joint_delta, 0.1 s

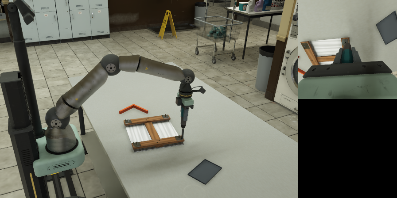R joints 15 40 -3 67 2 73 -10, 642 -184 167, 0 0 -100, -14 -99 0, 27. Torso joints 404. Base. Camera -22 -1293 919, 35 82 -45, 92 -39 0

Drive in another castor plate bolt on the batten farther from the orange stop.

R510505505496509504491490
